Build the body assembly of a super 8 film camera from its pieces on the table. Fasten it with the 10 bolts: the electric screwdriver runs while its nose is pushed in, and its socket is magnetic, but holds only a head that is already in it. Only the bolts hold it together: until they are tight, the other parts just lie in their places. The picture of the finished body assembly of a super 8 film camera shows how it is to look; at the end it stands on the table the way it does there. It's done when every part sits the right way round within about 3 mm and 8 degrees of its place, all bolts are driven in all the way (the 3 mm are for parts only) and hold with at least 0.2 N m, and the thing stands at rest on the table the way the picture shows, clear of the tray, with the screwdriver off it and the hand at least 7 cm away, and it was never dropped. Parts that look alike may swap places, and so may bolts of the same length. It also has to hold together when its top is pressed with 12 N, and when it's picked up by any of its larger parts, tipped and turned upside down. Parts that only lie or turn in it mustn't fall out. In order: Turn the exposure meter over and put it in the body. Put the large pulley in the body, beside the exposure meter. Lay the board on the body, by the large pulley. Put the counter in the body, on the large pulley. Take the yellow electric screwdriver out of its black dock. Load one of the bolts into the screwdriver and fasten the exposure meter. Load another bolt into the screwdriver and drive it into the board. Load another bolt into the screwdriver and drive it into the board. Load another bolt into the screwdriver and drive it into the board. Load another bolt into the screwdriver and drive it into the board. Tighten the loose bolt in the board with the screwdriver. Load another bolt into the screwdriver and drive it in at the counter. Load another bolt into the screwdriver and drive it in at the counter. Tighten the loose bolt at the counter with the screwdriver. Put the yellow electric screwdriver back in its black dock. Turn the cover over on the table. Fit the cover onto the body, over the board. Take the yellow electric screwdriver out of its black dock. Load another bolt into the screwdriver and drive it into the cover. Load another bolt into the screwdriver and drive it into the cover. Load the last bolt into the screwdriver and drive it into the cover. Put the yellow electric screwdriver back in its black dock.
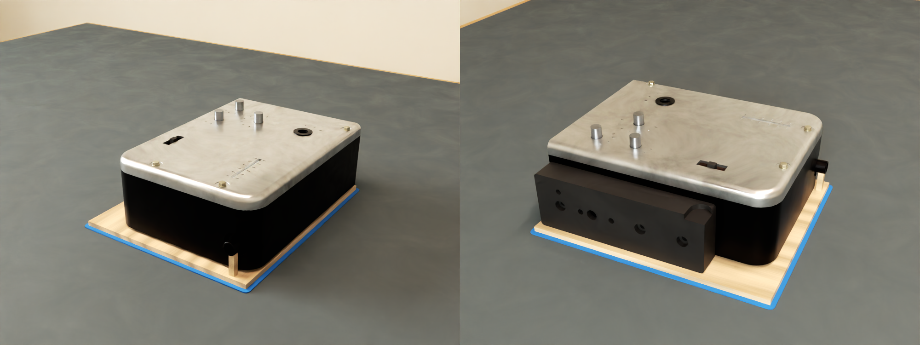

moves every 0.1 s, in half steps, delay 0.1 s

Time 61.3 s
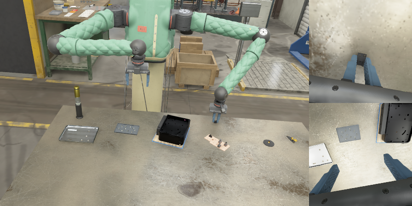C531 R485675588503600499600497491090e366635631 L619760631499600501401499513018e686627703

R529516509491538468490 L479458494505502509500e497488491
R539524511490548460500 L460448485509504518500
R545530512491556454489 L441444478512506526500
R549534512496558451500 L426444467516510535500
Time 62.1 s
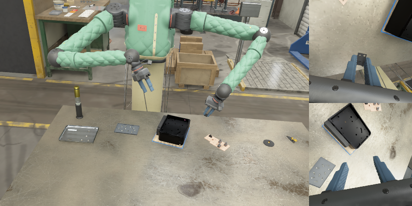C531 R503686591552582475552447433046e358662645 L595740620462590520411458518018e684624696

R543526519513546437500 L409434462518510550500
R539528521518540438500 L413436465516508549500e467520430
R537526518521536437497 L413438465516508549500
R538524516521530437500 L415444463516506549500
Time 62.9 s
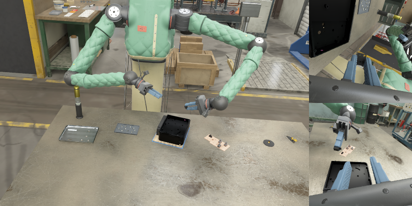C531 R520698598586528457465469412042e366713680 L557716603418536543464407510018e672634671

R523516510517508458500 L433462475510502536500
R517512509514506468500e527524531 L448470481508500528500e464564474
R513510508513504472500 L452474484508500526500e465588490
R513510508510504475500 L449476487508500526500e462602498
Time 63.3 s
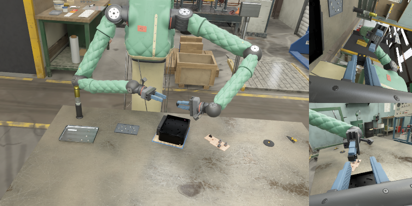C531 R525702599588507454454493411042e375726694 L544708597412511546489401503018e664645663

R510506504507502483500 L457482491507500521500e464590498
L470486497504500513500
R499498504 L484492499
R497498504 L492492501
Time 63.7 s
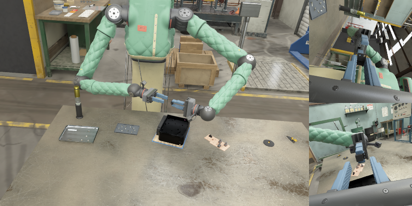C531 R527704599588501453453502412042e377728697 L536705595412498547502400499018e658661664

hold
hold
L500498502
hold
hold
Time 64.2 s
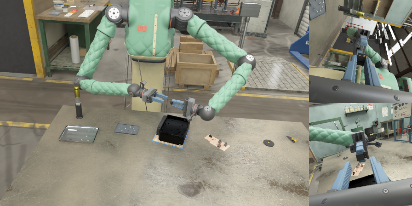C531 R527704600588501453453502412042e377728697 L536705595412498547502400499018e658661664

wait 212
R500498502500500498492
R504498501
R508500499500502500488
R515500494500502500500
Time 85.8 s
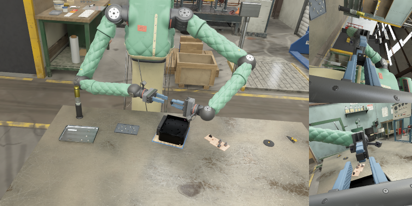C531 R527704599588500453453502412034e377728697 L536705595412498547502400499018e658661664

R522502489500502498500
R522500488
R520498491
R515496492
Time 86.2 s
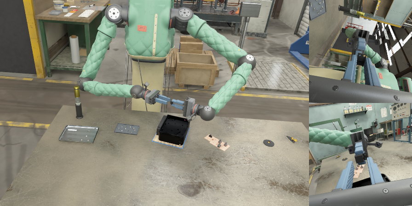C531 R531705597588500452452502412030e383731697 L536705595412498547502400499018e658661664

R509496495
R504496499
R502496502
hold
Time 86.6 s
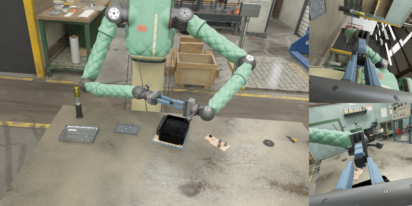C531 R534705595588500452452502412030e386732695 L536705595412498547502400499018e658661663

R500498502
R500498502500500500470
hold
hold
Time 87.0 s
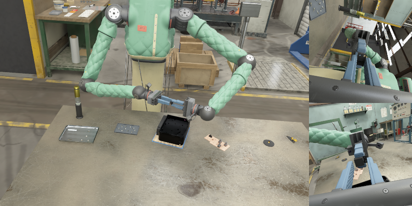C531 R535705595588500452452503412023e387732695 L536705595412498547502400499018e658661664

hold
hold
hold
hold
hold
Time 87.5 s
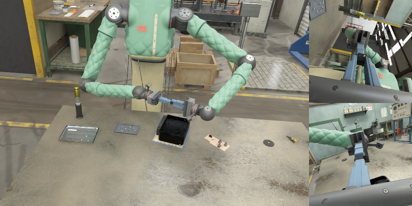C531 R534705595588500452452503412000e387732695 L536705595412498547502400499018e658661664

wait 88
R498496502500500500514
R497496504500500500507
R495498503500500500525
hold
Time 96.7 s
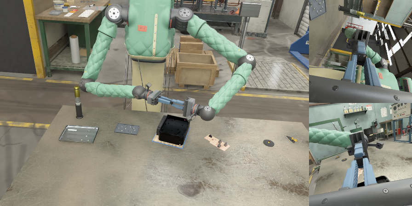C531 R534705595588500452452503412014e387732695 L536705595412498547502400499018e658661664

hold
hold
hold
R502494502
R504494503
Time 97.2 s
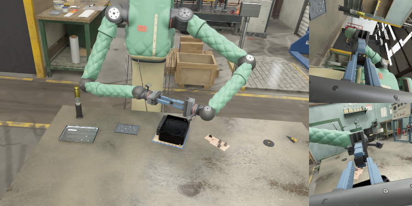C531 R534705595588500452452503412028e386732696 L536705595412498547502400499018e658661664

R506496503
R506498501
R504496501
R502496500
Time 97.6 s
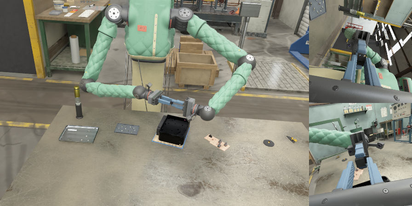C531 R535705595588500452452503412028e388732696 L536705595412498547502400499018e658661664

R500498502
R499498504500500500471
hold
hold
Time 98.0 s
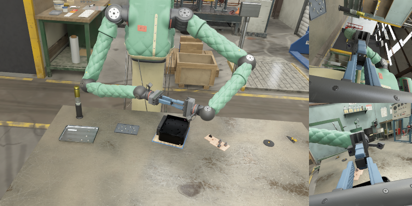C531 R536705595588500452452503412028e389733695 L536705595412498547502400499018e658661664

hold
hold
hold
hold
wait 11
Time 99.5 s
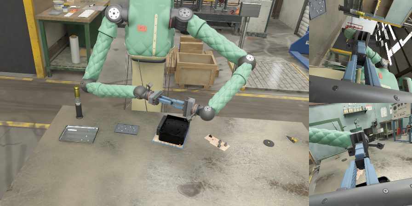C531 R536705595588500452452502412018e389733696 L536705595412498547502400499018e658661663

hold
hold
hold
hold
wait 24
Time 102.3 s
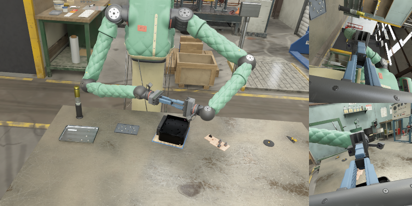C531 R536705595588500452452502412018e389733696 L536705595412498547502400499018e658661663

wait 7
L498496502500500500514
L498496502500500500510
hold
hold
hold
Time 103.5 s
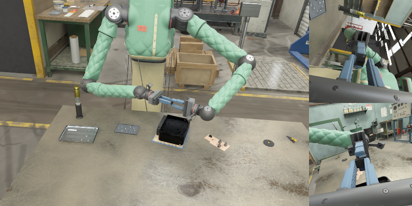C531 R536705595588500452452503412018e389733696 L536705595412498547502400499028e658661663

R495496503 L502498500
R489496506 L509498497
R485500508501500504500 L522496491e495514503
R485506506504500511500 L535496488498500498500e496524510
